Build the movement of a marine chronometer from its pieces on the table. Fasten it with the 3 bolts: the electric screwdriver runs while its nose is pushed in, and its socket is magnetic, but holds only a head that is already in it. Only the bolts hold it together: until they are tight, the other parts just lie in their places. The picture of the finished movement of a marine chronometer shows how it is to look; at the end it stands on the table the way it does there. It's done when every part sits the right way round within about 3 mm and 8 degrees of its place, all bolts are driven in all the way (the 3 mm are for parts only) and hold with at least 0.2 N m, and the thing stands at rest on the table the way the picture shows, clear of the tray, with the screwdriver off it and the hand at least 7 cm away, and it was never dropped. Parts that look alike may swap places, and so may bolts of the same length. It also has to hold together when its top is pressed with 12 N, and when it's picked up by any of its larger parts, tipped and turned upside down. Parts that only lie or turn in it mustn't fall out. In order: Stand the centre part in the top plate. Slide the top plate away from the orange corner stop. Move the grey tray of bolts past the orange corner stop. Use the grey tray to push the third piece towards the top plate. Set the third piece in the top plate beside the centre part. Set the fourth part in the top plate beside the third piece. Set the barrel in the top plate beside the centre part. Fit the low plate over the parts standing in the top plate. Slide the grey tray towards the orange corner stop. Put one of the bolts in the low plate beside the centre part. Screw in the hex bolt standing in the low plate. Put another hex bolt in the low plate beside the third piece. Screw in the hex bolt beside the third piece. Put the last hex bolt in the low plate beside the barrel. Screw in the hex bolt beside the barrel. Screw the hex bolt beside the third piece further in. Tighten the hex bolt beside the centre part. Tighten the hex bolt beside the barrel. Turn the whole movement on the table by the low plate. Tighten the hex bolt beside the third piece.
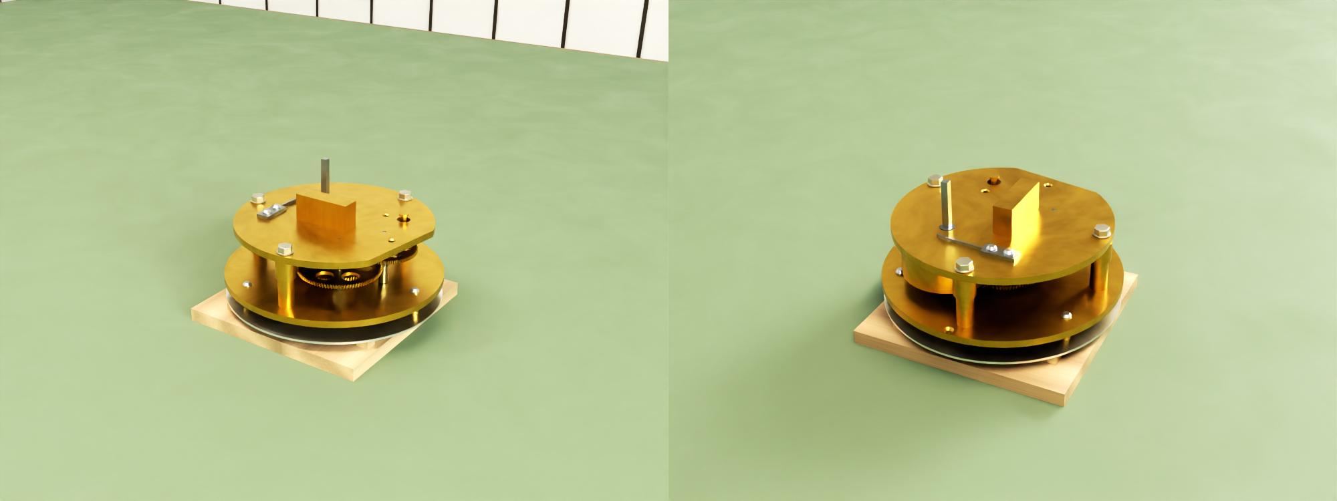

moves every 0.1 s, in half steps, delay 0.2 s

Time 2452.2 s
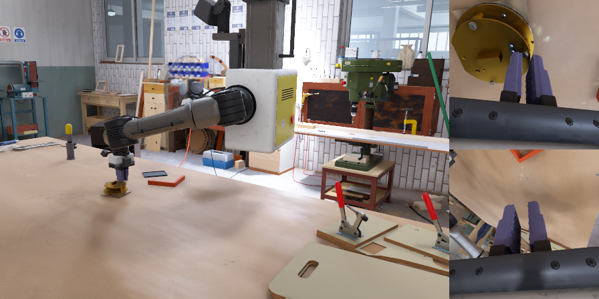C513 R454575728485579440556557560014e542563753 L395627653503600502567497574010e413561576

hold
hold
hold
hold
hold
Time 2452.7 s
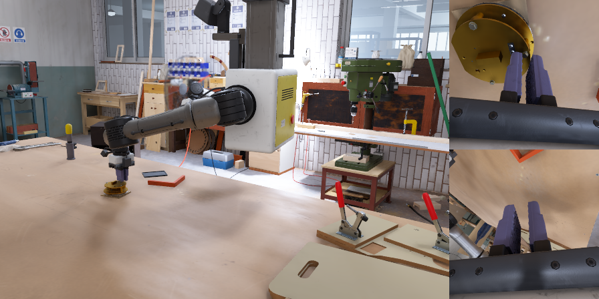C513 R454575728485579440556557560014e542563753 L395627653503600502567497574010e413561576

hold
hold
hold
hold
hold
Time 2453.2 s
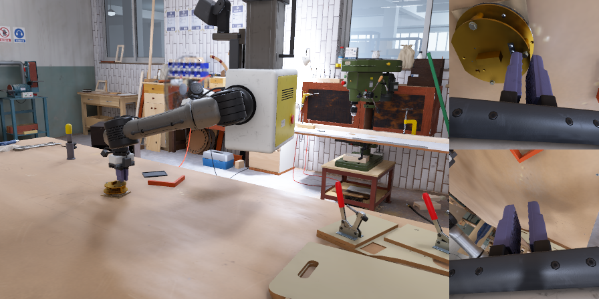C513 R454575728485579440556557560014e542563753 L395627653503600502567497574010e413561576

hold
hold
hold
hold
hold
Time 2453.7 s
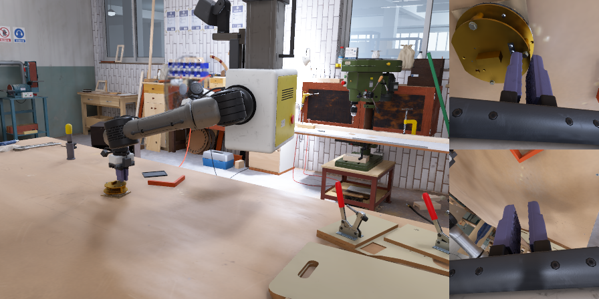C513 R454575728485579440556557560014e542563753 L395627653503600502567497574010e413561576

hold
hold
hold
hold
hold
